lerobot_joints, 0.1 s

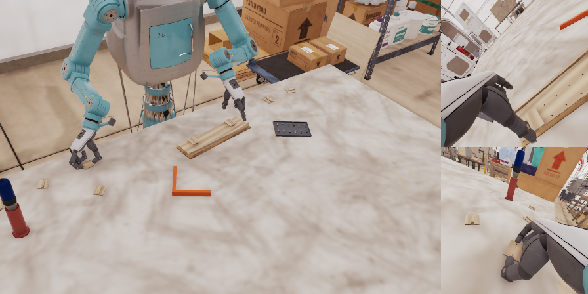R joints -12 24 14 111 -11 -68 93, 387 -500 -1, 41 -1 -91, 12 -99 6, 22, tips 17 21 107, 17 71 108, 6 45 63. L joints 39 20 -56 114 1 -95 63, 479 85 82, 7 1 -100, -99 -11 -7, 72, tips 15 12 123, 15 -106 124, 6 -44 74. Torso joints 292. Base. Camera 1546 -823 1060, -60 48 -64, 58 81 6
{"right_j1.pos": -12.1, "right_j2.pos": 24.3, "right_j3.pos": 13.5, "right_j4.pos": 111.5, "right_j5.pos": -11.5, "right_j6.pos": -68.4, "right_j7.pos": 93.4, "right_grip.pos": 23, "right_thumb_x.pos": 16.9, "right_thumb_y.pos": 20.6, "right_thumb_z.pos": 106.8, "right_index_x.pos": 17.0, "right_index_y.pos": 71.1, "right_index_z.pos": 107.7, "right_middle_x.pos": 6.3, "right_middle_y.pos": 45.0, "right_middle_z.pos": 62.5, "left_j1.pos": 38.8, "left_j2.pos": 20.3, "left_j3.pos": -55.7, "left_j4.pos": 113.7, "left_j5.pos": 0.7, "left_j6.pos": -94.8, "left_j7.pos": 62.6, "left_grip.pos": 75, "left_thumb_x.pos": 15.1, "left_thumb_y.pos": 12.0, "left_thumb_z.pos": 123.1, "left_index_x.pos": 15.2, "left_index_y.pos": -105.7, "left_index_z.pos": 123.5, "left_middle_x.pos": 6.2, "left_middle_y.pos": -43.8, "left_middle_z.pos": 74.4, "t1.pos": 291.9, "forward.pos": 0.0, "left.pos": 0.0, "turn_left.pos": 0.0}

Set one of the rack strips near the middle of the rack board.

{"right_j1.pos": -12.2, "right_j2.pos": 24.4, "right_j3.pos": 13.8, "right_j4.pos": 112.1, "right_j5.pos": -11.1, "right_j6.pos": -69.0, "right_j7.pos": 93.1, "right_grip.pos": 7, "right_thumb_x.pos": 16.7, "right_thumb_y.pos": 25.2, "right_thumb_z.pos": 105.3, "right_index_x.pos": 17.8, "right_index_y.pos": 65.3, "right_index_z.pos": 106.3, "right_middle_x.pos": 6.3, "right_middle_y.pos": 45.0, "right_middle_z.pos": 62.4, "left_j1.pos": 38.7, "left_j2.pos": 20.8, "left_j3.pos": -54.9, "left_j4.pos": 114.3, "left_j5.pos": 1.8, "left_j6.pos": -94.9, "left_j7.pos": 62.4, "left_grip.pos": 74, "left_thumb_x.pos": 15.2, "left_thumb_y.pos": 11.9, "left_thumb_z.pos": 123.3, "left_index_x.pos": 15.1, "left_index_y.pos": -105.8, "left_index_z.pos": 123.5, "left_middle_x.pos": 5.7, "left_middle_y.pos": -43.7, "left_middle_z.pos": 74.2, "t1.pos": 291.8, "forward.pos": 0.0, "left.pos": 0.0, "turn_left.pos": 0.0}
